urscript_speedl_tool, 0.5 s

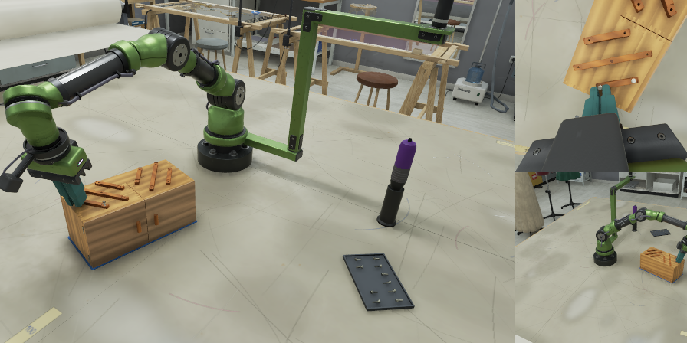R -326 451 628, 6 96 27, 98 0 -21, 6. Camera 1348, 3 51 86, 100 -6 0

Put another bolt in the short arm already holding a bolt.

speedl(in_tool([-0.001, 0.002, 0.005, 0.00, 0.00, 0.00]), a=5)
rq_move(255)
